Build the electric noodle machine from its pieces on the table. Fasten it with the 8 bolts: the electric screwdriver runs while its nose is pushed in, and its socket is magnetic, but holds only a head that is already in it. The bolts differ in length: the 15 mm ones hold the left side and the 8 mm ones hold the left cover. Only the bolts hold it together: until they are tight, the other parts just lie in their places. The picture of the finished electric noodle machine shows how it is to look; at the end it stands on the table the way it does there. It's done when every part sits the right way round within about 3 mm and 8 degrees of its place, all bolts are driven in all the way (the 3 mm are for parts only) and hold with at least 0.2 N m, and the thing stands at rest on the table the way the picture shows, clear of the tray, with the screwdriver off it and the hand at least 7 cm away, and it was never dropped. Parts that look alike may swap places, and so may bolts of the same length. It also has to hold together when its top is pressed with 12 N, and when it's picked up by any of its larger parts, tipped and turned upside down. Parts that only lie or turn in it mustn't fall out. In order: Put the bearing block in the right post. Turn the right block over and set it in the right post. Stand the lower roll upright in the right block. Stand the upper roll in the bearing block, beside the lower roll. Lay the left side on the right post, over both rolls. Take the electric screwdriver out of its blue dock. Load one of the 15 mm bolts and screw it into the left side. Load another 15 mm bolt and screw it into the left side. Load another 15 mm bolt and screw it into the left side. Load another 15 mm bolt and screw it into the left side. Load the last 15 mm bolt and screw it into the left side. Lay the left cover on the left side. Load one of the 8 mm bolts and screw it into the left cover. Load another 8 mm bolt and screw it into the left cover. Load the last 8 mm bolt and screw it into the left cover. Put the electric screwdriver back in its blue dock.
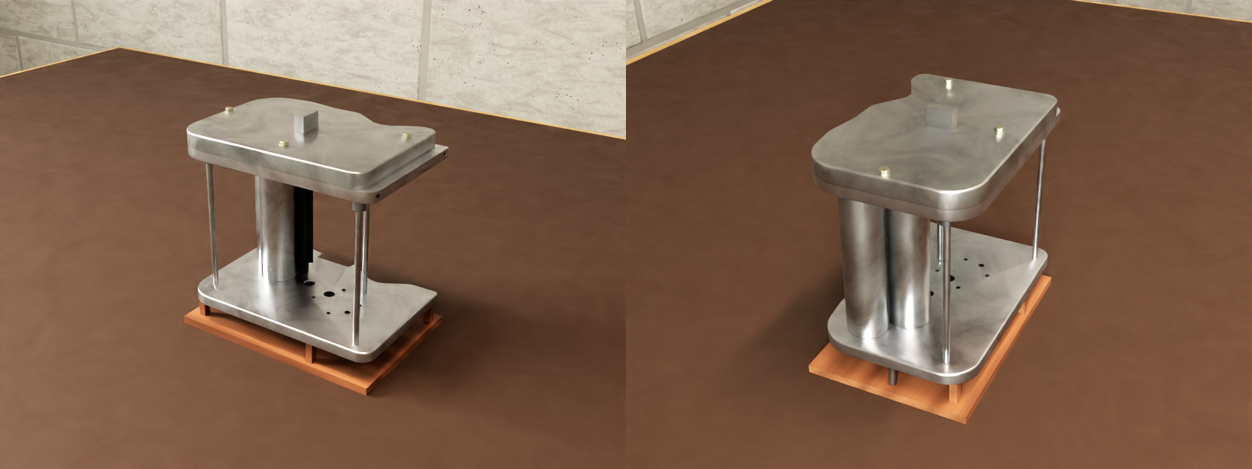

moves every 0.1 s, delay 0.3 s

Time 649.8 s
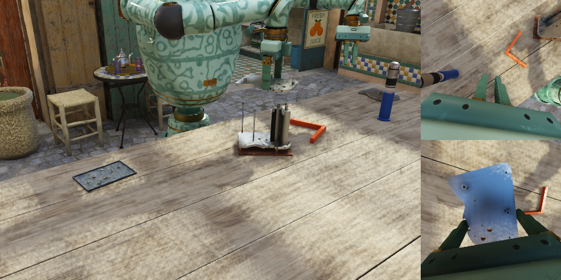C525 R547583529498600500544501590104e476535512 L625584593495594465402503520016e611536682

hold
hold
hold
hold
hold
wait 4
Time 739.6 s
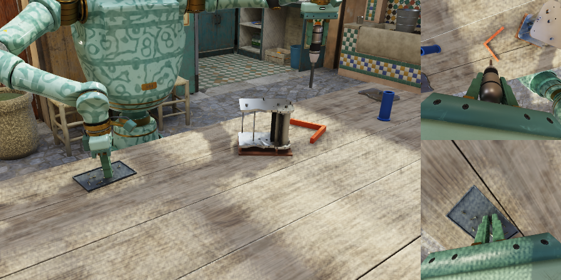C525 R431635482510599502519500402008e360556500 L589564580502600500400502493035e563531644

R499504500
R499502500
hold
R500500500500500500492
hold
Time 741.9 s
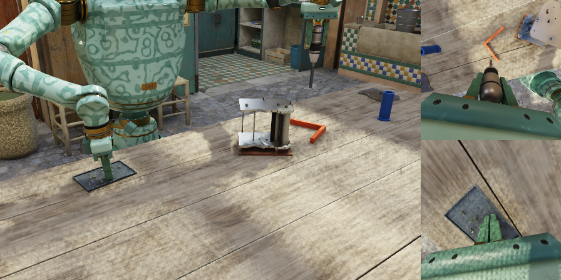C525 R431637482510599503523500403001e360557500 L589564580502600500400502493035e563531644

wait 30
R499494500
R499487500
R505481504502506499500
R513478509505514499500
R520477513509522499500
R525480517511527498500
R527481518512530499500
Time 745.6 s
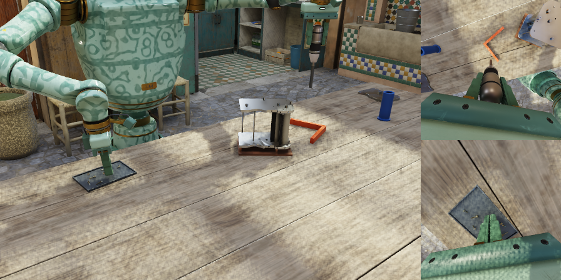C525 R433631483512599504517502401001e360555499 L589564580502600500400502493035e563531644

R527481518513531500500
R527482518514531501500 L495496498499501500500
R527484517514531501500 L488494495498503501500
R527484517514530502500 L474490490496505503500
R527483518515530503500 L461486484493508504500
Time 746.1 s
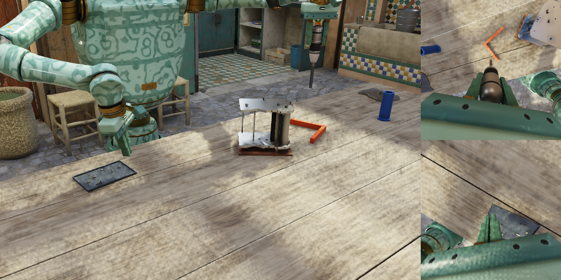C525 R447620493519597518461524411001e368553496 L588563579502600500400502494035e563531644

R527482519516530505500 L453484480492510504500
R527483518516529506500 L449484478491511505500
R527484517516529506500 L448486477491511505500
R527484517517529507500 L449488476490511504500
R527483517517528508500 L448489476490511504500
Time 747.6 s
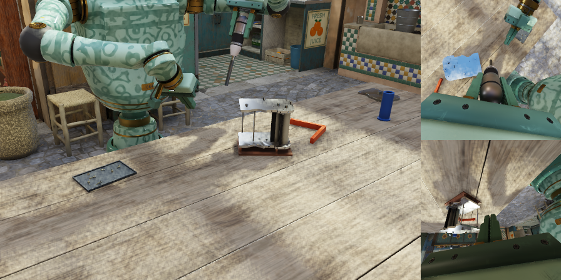C525 R489595521536575555414504550001e398546493 L515553546475587458412498547035e562539624

R502498502501501501500 L485503494497502501500
L490504495498502501500
R499499501 L494504496498501500500
R499499501 L497503497
L497502499
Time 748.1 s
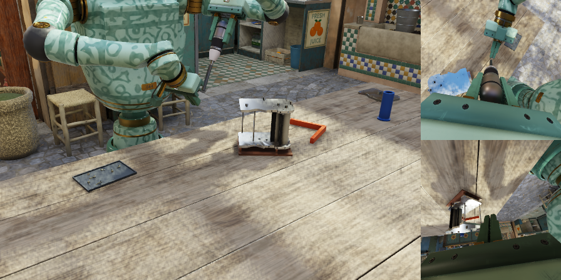C525 R490594522537574557416500555001e399545493 L505555542472584454415500552035e560543618

L498501500
R500499500
hold
hold
R499499501
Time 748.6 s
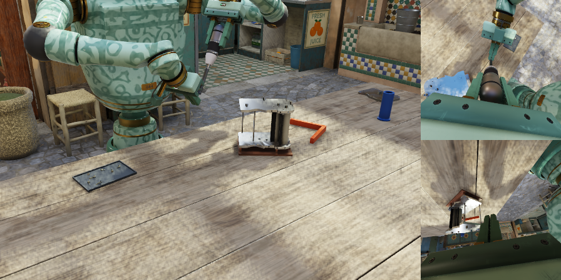C525 R490594522537574557416500555001e399545493 L504557540472584453415501553035e559544617

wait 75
R500498501
R501496502
R501495502
R501495502
R501496502e501495500
R501497502
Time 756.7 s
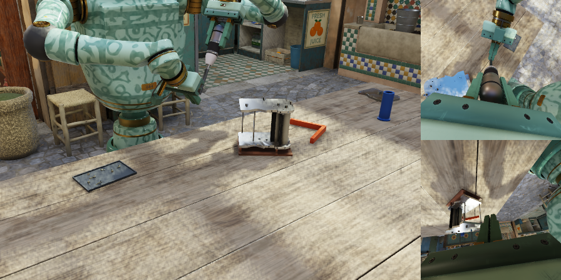C525 R490593523537574557416500555001e399545493 L504557540472584453415501553035e559544617

R501498502
hold
R500498502
R499498502
hold
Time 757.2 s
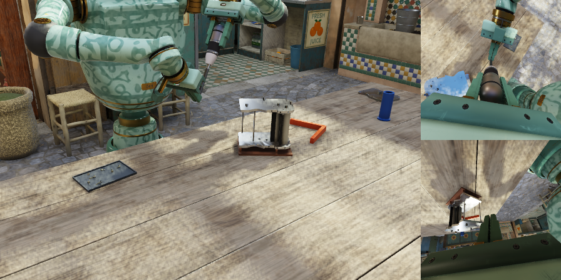C525 R491592523537574556416500555001e399543493 L504557540472584453415501552035e559544617

R499497500
hold
R500498500
hold
R501499501
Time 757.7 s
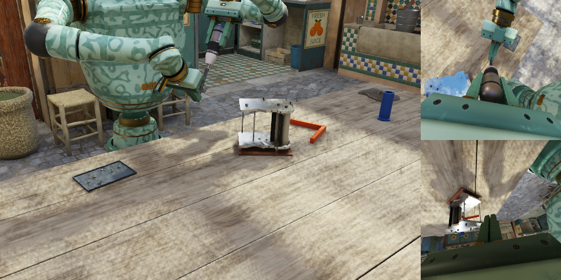C525 R491592523537574556416500555001e399543493 L504557540471583453415501553035e559544617

R501499502
hold
hold
R499498501
hold
hold
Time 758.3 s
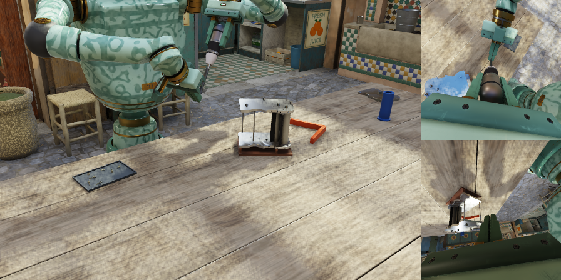C525 R491592523537574556416500555001e399543493 L504557540472584453415501552035e559544617

hold
R500498501
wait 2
L499500500500499501500
L499500500502493504500e499502499
R499499501 L499500500505487507500
L499500500506484509500
L500500500505484509500
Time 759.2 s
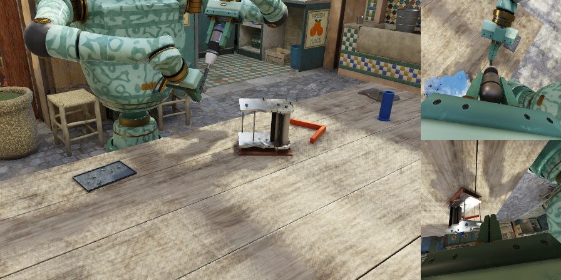C525 R491592523537574556416500555001e399543493 L504557540472584453413498549035e559544617

R500498501 L500499500505484509500
L500499501505484508500
L499499500505485508500
L499500500505485509500
L499500500505484509500
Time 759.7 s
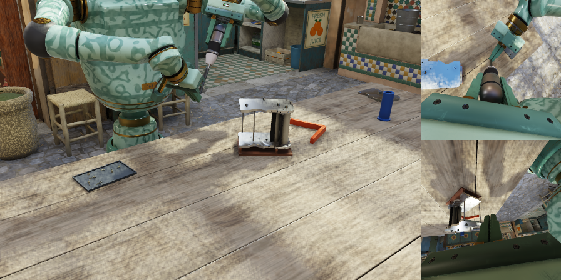C525 R491592523537574556416500555001e399543493 L504557540472584454404478518035e560542618

L500499501506484509500
L500498501506484508500
L499499501505484508500
L499499501505485508500
L500498501506485508500
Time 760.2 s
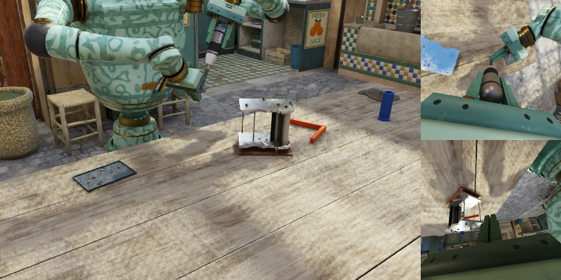C525 R491591523537573557416500555001e399543493 L504557540471584454408463490035e561539619

L500498501506484509500
L499499501505484509500
L499498501505485508500e500499499
L499498501505486507500
L500498500503492505500
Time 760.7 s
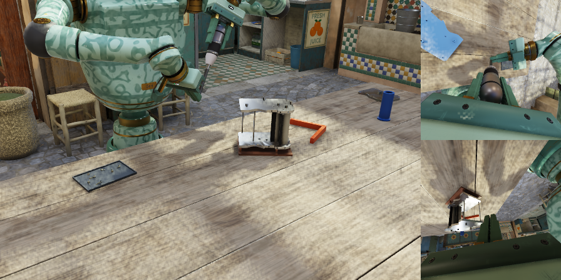C525 R491591523537574557416500555001e399543493 L504557540471584454422452460035e561537620

hold
L500499501500500500500
hold
hold
hold
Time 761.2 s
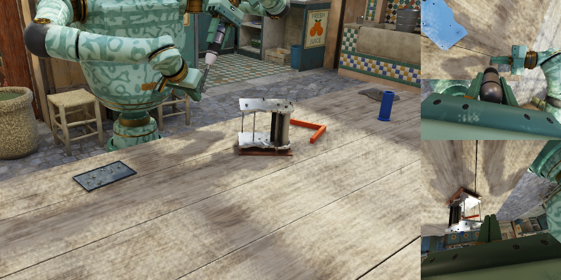C525 R491591523537574557416500555001e399543493 L504557540471584455431449448035e561537620

hold
hold
R499500500 L499498501
hold
hold
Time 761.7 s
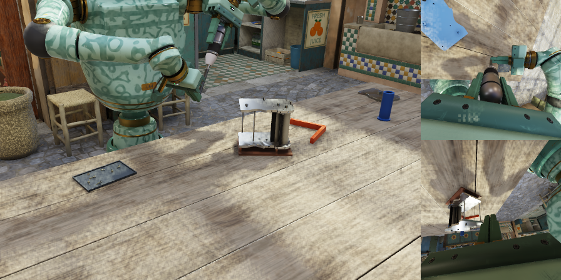C525 R491592523537574557416500555001e399543493 L504557540471584455431449448035e561537620

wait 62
R500501501500500500514
R500501501500500500512
R497500498 L502495502
R493497493499501501500 L504492503
R484501488497502504500 L511491502502503497500
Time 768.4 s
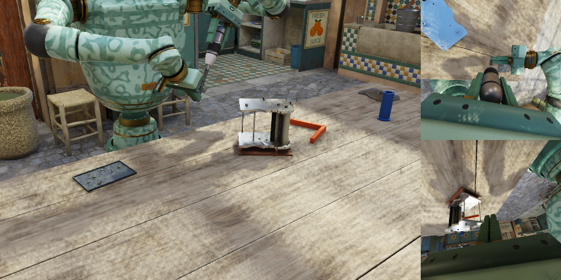C525 R491592523537573557416500555015e399544493 L504557540472585455431449448035e561537620

R472509483494503508500 L522492498504507492500
R461517478492505511495 L534494493507512487500
R454522476491507512500 L544498489509516484500
R451524475490507513500 L550499487511519483500
R452525476489507514500 L552497486512520484500
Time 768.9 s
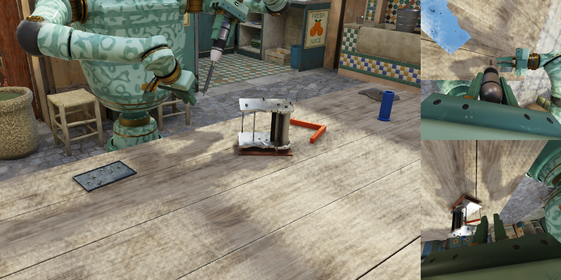C525 R482594517533579551419497558007e391540492 L511554540475589461424457451035e561532618

R453526477488507513500 L550496486512520485500
R452525477488507513500 L545498487512518487500
R451525476488508512500 L536499490510514490500
R452525475488508512500 L524499493507510493500
R452524475487508512500 L516500496504507495500
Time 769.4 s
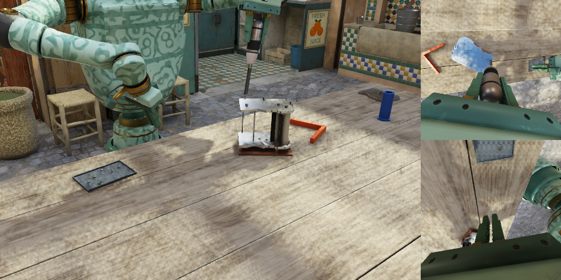C525 R457608505519593531429491570007e376537492 L537554533492599487403489477035e556523605

R452522476487508511500 L513501498503506497500
R456520478488507509500 L510503499503504498500
R464517482490506508500e487499504 L504505499
R473515486492505506500 L501506500501501499500
R480512489494504504500 L500504501e500507499
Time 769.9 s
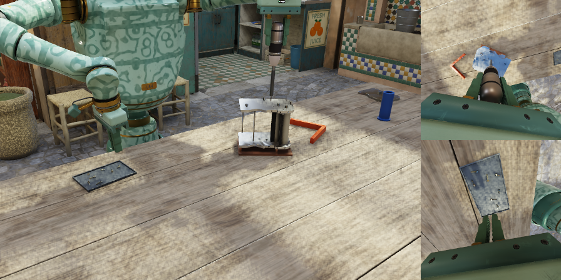C525 R431621492501600508442494581007e364537494 L548555529501600499400500492035e552522599

R484513492495502503500 L500502501
R488514494496502502500 L499500500
R492513496
R496510499499500501500
R500508501
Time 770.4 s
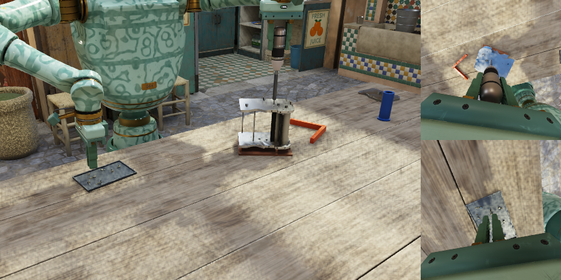C525 R419630485493600496448500586007e360539496 L549557529502600500400502494035e552524598

R501506501
R500503500
hold
hold
hold
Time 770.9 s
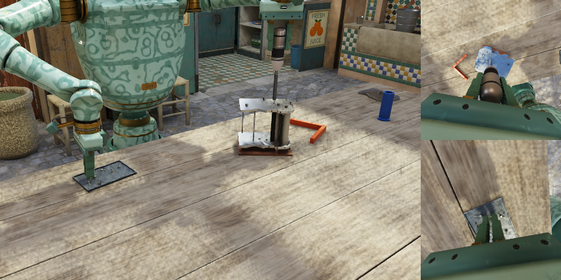C525 R418635484491599495449500586007e362541496 L549558529502600500400502493035e552524598

hold
hold
hold
hold
hold
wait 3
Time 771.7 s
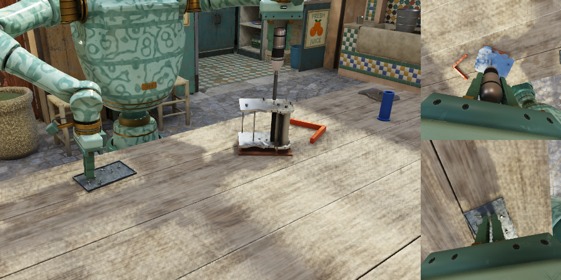C525 R418635484491599495449500586007e362541496 L549557529502600500400502493035e552524598

hold
hold
hold
hold
hold
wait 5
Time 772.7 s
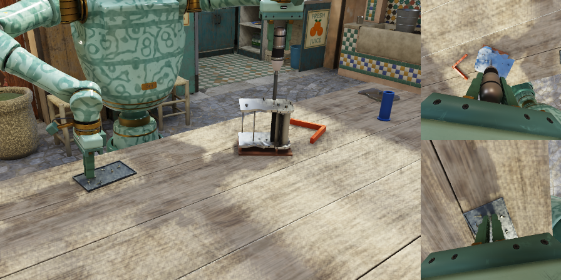C525 R418635484491599495449500586007e362541496 L549557529502600500400502493035e552524598

hold
hold
hold
hold
hold
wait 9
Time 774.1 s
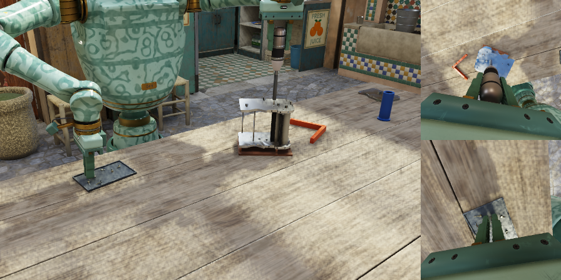C525 R418635484491599495449500586007e362541496 L549557529502600500400502493035e552524598

hold
hold
hold
hold
hold
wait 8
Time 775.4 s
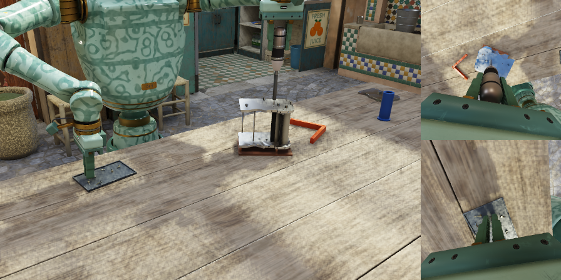C525 R418635484491599495449500586007e362541496 L549557529502600500400502493035e552524598

hold
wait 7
L500499500
L500501500
L500503500
L500504501
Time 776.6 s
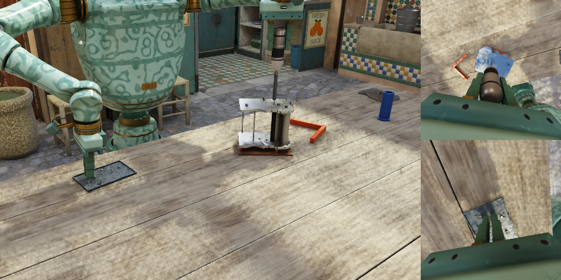C525 R418635484491599495449500586007e362541496 L549558529502600500400502493035e552524598

L500503501
hold
L499501501
L499503501
L500504501
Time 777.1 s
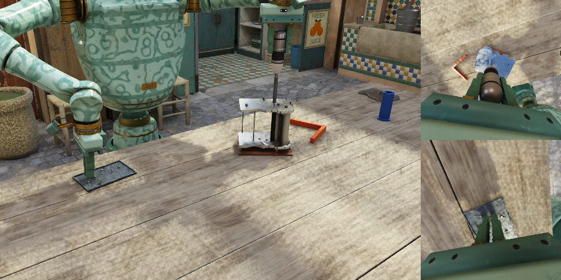C525 R418635484491599495449500586007e362541496 L549560529502600500400502493035e552526598

L500503500
L500502500
L500498501
L500498501
hold
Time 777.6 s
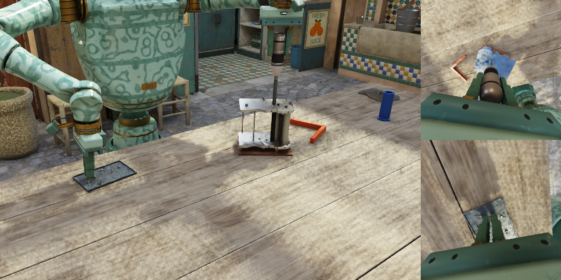C525 R418635484491599495449500586007e362541496 L549561529502600500400502494035e552527598

hold
hold
hold
hold
hold
L500499501
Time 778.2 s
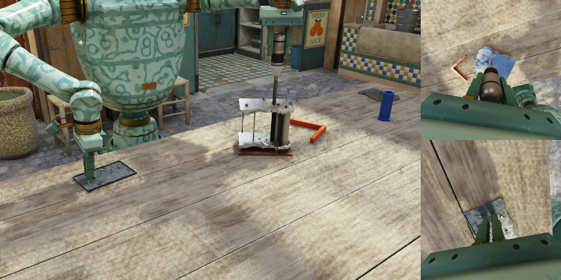C525 R418635484491599495449500586007e362541496 L549561529501600500400501493035e552527598

L500502501
L500504501
L500506500
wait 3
L500503501
hold
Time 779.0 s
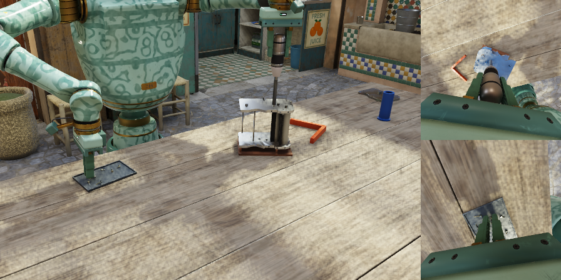C525 R418635484491599495449500586007e362541496 L549562529502600500400502494035e552527598

Le502496503
L500504500
L500504500
hold
hold
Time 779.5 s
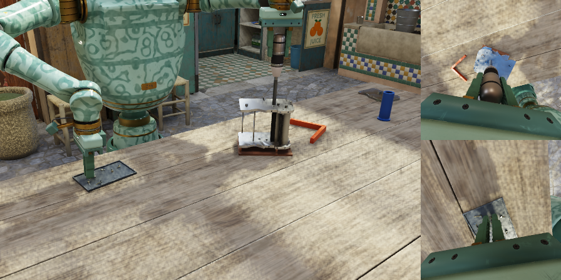C525 R418635485491599495449500586007e361541495 L549562529502600500400502493035e553526599

L500504501
hold
L500504500
L500504500
hold
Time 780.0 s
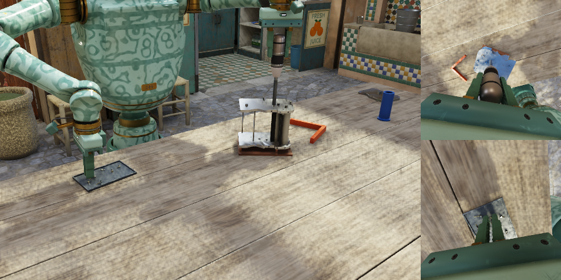C525 R418635484491599495449500586007e361541495 L549562529502600500400502493035e553526599

hold
L500505501
hold
L500504500
L500504500
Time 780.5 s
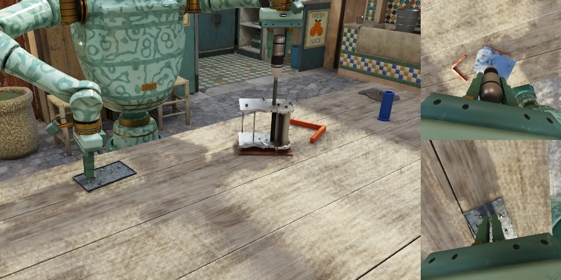C525 R418635484491599495449500586007e361541495 L549563529502600500400502493035e553526599

hold
hold
hold
L500505500
hold
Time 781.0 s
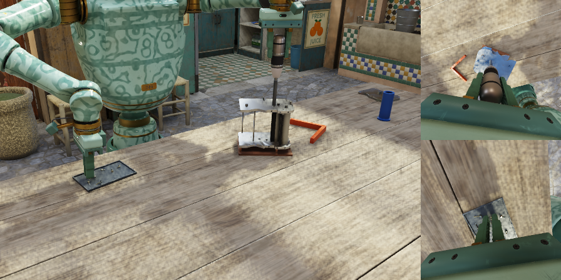C525 R418635484491599495449500586007e361541495 L549563529502600500400502493035e553526599

hold
hold
hold
hold
hold
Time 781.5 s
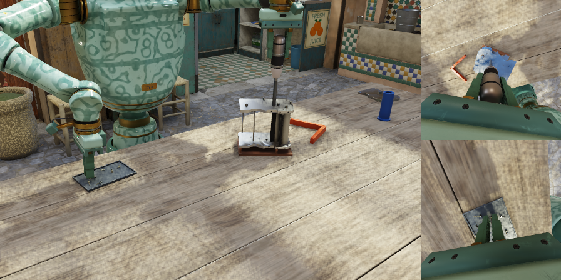C525 R418635484491599495449500586007e361541495 L549563529502600500400502493035e553526599

hold
L500505501
hold
hold
L500504500
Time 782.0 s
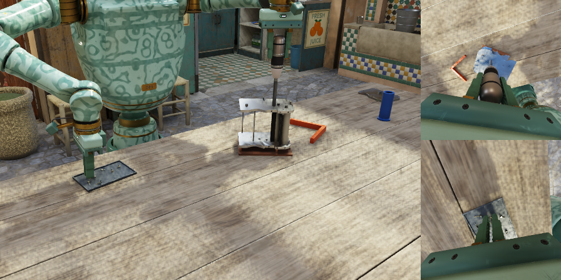C525 R418635484491599495449500586007e361541495 L549563529502600500400502493035e553527599

hold
hold
L500505500
hold
hold
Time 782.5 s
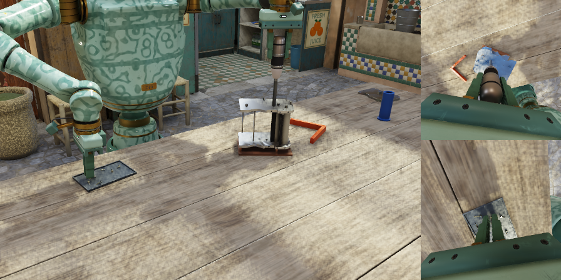C525 R418635484491599495449500586007e361541495 L549563529502600500400502493035e553527599

hold
hold
hold
L500505501
hold
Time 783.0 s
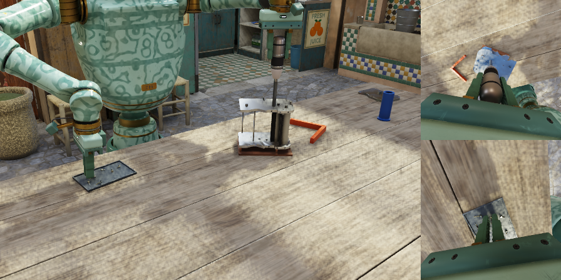C525 R418635484491599495449500586007e361541495 L549564529502600500400502493035e553527599

hold
hold
hold
hold
hold
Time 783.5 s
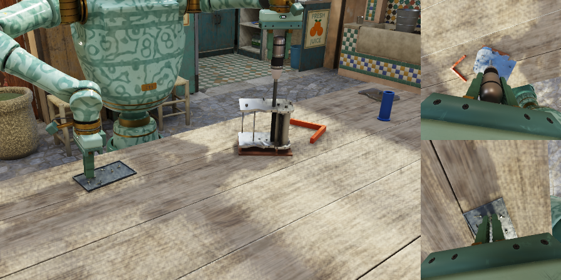C525 R418635484491599495449500586007e361541495 L549564529502600500400502493035e553527599

hold
hold
hold
hold
L500505500
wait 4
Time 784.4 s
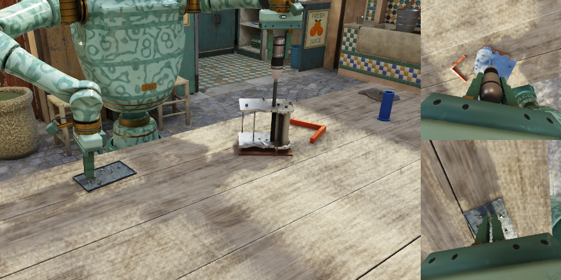C525 R418635485492599495449500586007e361541495 L549564529502600500400502493035e553527599

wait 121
R500501500
R500502500500499500500
R500503500
R500503500
R500503501
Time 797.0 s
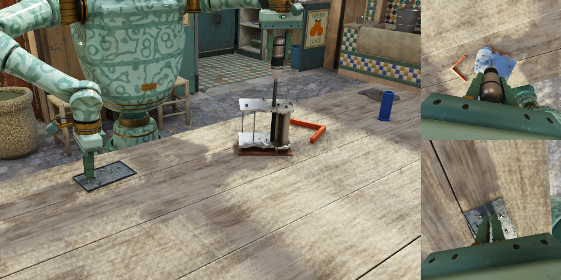C525 R417635484492599495449500586007e361541495 L549564529502600500400502493035e553527599

R500503501
R500502500
hold
hold
R500500500500500500493
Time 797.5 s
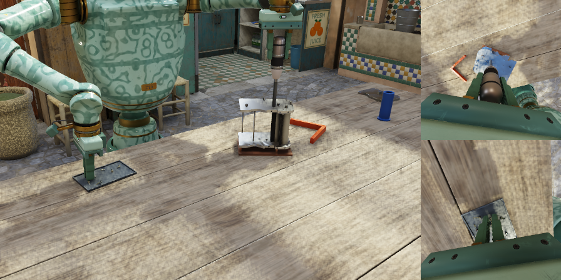C525 R417637485492599495448500585007e362542495 L549564529502600500400502493035e553527599

hold
hold
hold
hold
hold
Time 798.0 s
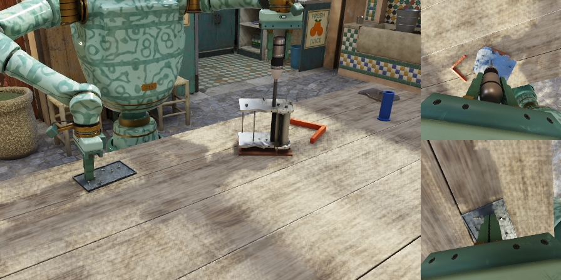C525 R417637485492599495448500585001e362542495 L549564529502600500400502493035e553527599

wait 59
R501495500
R501487501
R506481504502499499500
R514478507504498498500
R525478513507496496500
R536478518510494494500
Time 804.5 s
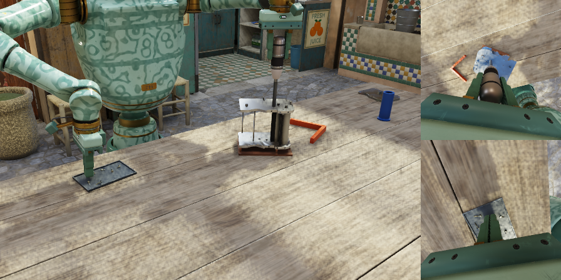C525 R418632485493600495448500585001e360540496 L549564529502600500400502493035e553527599

R544478522512493492500
R548478525513492490500e523495495
R549478527514492489500 L500501501
R550477528513492488500 L500494501
R550477528513492488500 L496488502499502501500
